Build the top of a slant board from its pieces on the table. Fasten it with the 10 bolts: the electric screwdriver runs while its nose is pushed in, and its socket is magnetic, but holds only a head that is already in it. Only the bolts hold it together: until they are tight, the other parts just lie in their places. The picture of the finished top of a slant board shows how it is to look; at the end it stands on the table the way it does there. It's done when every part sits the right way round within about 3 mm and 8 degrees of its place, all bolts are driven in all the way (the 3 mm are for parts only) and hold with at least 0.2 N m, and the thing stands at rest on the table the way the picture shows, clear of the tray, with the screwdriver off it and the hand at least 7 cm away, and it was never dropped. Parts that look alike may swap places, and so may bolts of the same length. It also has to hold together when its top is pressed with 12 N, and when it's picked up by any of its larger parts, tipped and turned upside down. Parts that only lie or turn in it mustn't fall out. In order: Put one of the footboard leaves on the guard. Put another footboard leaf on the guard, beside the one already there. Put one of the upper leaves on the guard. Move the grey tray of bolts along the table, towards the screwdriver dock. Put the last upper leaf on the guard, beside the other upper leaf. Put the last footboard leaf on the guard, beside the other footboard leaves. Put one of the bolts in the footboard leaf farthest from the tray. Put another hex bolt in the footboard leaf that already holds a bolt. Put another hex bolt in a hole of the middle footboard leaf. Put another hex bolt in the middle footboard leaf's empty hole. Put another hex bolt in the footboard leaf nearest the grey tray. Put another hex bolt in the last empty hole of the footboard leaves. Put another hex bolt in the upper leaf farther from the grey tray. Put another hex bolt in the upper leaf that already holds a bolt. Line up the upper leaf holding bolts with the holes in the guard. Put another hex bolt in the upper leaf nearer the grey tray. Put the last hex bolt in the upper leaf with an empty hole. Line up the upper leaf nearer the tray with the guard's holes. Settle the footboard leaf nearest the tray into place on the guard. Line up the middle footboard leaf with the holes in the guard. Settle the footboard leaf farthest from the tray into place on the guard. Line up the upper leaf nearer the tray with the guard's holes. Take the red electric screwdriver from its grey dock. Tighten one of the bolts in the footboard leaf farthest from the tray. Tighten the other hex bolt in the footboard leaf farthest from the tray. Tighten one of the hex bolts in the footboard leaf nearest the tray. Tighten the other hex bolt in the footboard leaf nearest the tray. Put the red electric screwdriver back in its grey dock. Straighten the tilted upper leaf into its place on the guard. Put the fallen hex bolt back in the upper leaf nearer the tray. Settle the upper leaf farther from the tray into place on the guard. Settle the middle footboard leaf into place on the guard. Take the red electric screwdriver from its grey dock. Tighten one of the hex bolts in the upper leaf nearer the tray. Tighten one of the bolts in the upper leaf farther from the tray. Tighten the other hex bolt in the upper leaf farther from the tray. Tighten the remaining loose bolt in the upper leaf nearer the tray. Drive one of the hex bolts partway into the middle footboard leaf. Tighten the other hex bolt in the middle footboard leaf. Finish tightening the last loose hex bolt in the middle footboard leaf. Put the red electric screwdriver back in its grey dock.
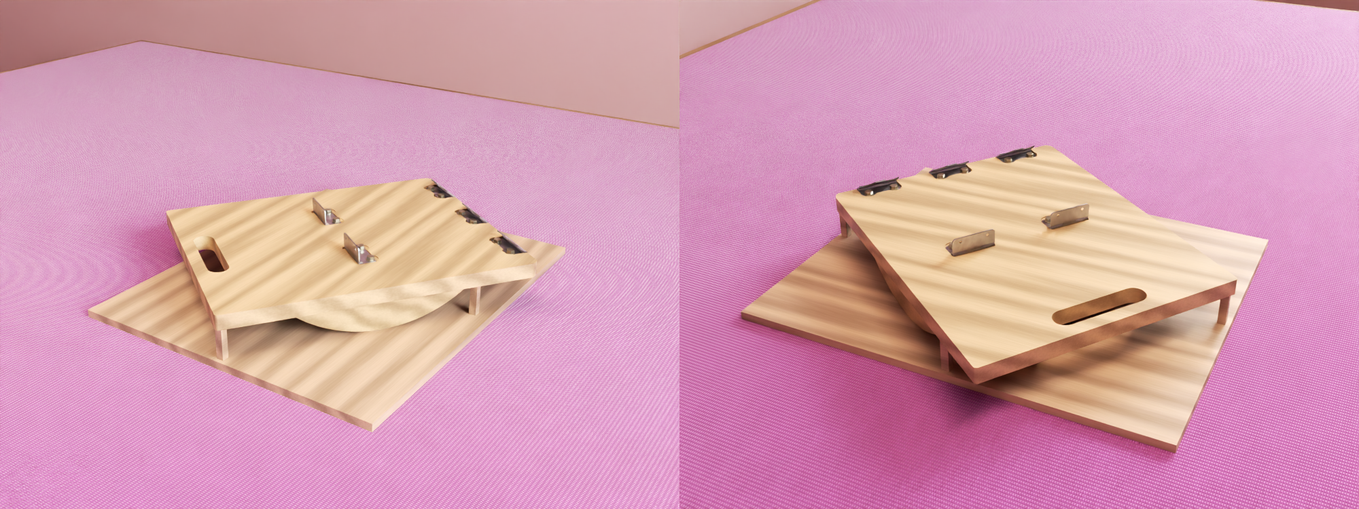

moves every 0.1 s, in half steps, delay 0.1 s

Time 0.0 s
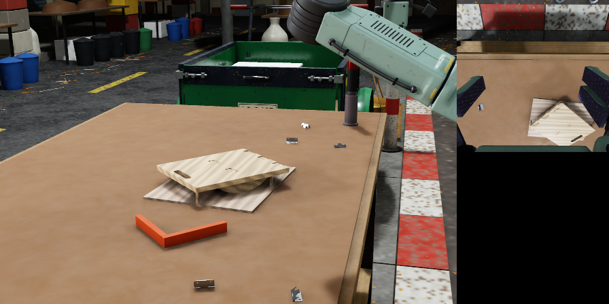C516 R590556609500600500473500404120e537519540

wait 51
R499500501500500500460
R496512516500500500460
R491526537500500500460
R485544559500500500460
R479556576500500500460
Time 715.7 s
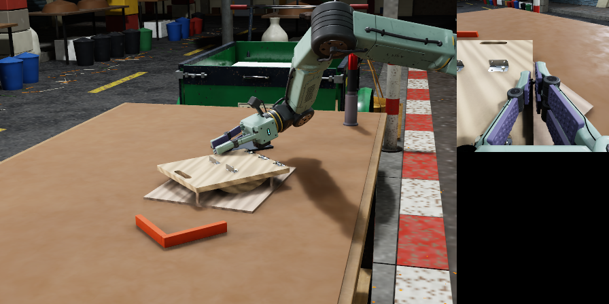C516 R490606627417526450449500586006e552532589

hold
hold
hold
hold
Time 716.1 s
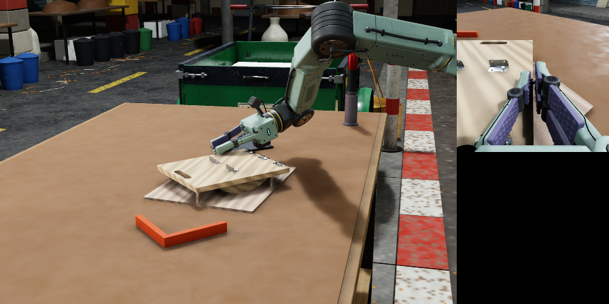C516 R490606627417526450449500586006e552532589

hold
hold
hold
R503494500501500499500
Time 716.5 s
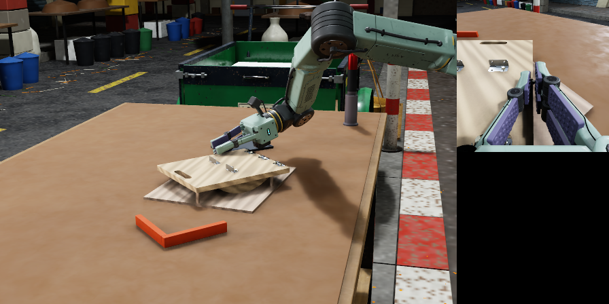C516 R490606627417526450449500586006e552532589

R503482500506500494500
R500470500512498480500
R494462497523498461500e528460434
R490462493532504444500e537478397
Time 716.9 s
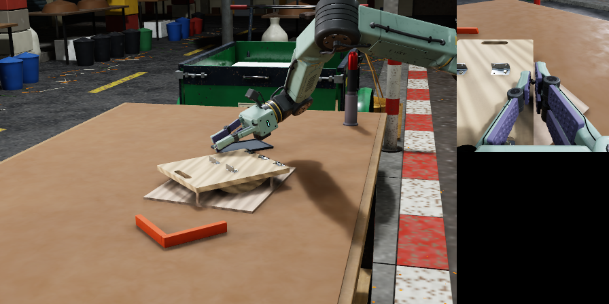C516 R491602627421537451448501585006e554529585

R487466487538516435500e544510373
R487476484535528433500
R489486483531540434500e538520413
R487490484525548434500
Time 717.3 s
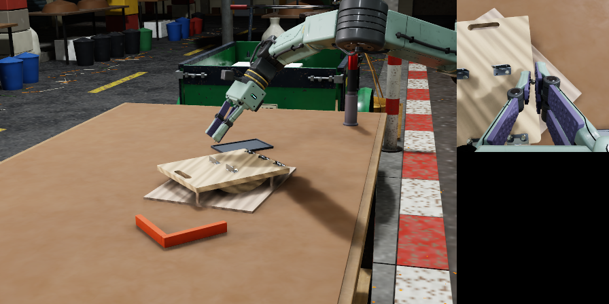C516 R488596624444579474460502592006e562527564

R486498486519550437500
R489504489512556441500
R492504489503566449500
R496504487498576466500
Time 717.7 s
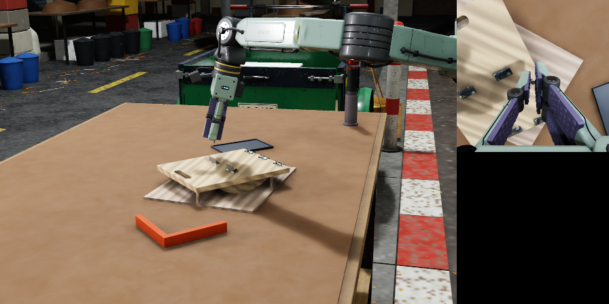C516 R486596621481598499499500600006e563533558

R500504486496582482500
R504504484496586493500
R509504483497584497500
R507502482497584497500
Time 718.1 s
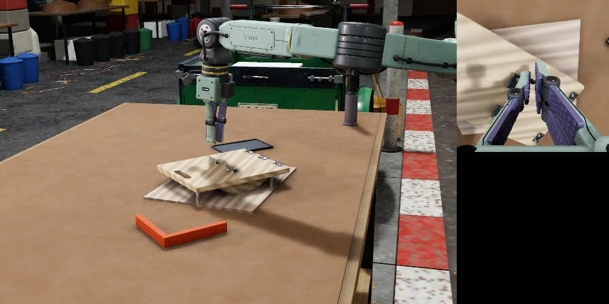C516 R486596618494600503555500583006e561538561

R507502482497584497500
R507502482497584497500
R507502482496584499500
R509500480496584499500
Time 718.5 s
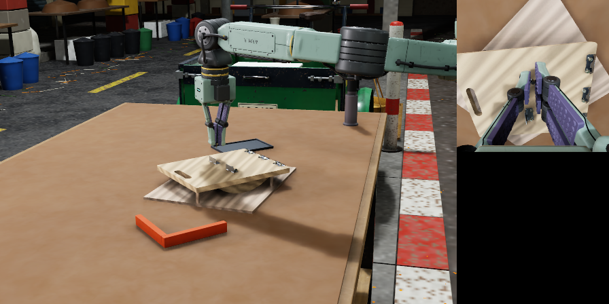C516 R488597614499600504593500537006e561540559

R509502480497584500500
R507502479497584500500
R506502480497584500500
R504504482497580500500
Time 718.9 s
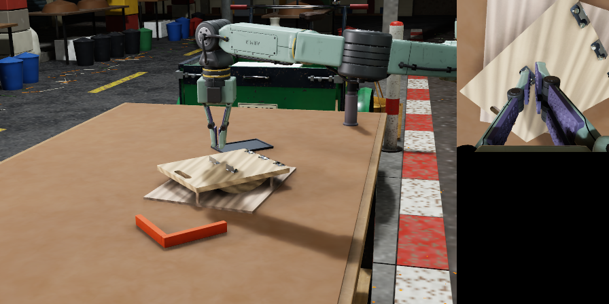C516 R490597610500600501597500477006e562541556

R504512484497566500500
R504520487499550501500
R500530494499524501500
R500528500500508500500
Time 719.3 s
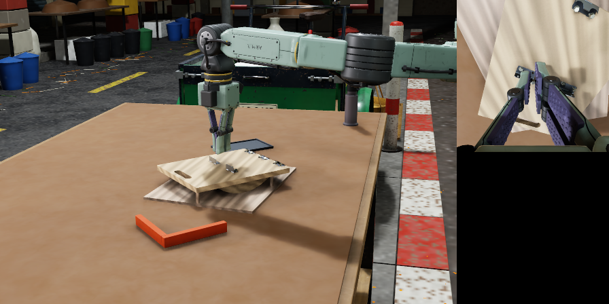C516 R491600607500600500579500438006e564542554

R500516503
hold
hold
hold
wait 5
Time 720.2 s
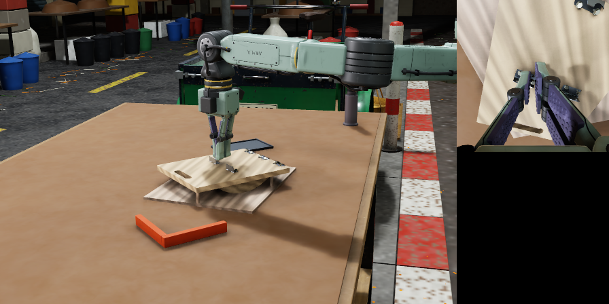C516 R490603607500600500578500437006e563544554

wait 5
R499504499
R499506499
R500508500
R501508501
hold
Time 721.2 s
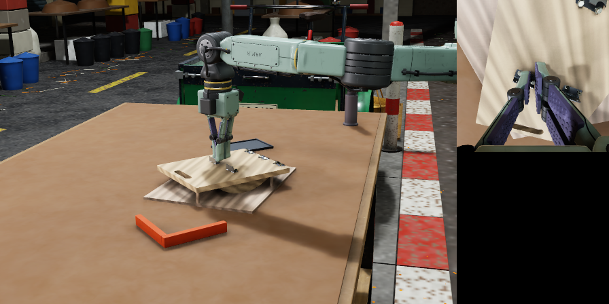C516 R490604607500600500578500437006e563545554

R501504499
hold
R501502501
R501502501
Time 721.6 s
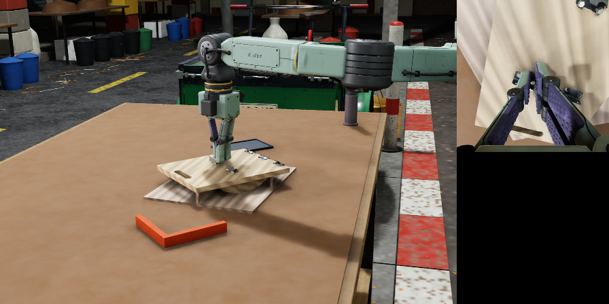C516 R491604607500600500578500437006e563545554

R503502500
hold
R500502500
hold
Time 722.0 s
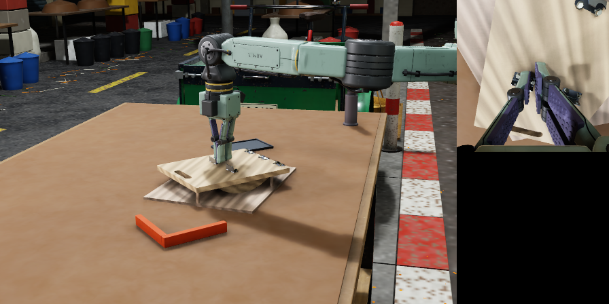C516 R491605607500600500578500437006e564545554

R500500500
R500500500
R500500503
R500502503
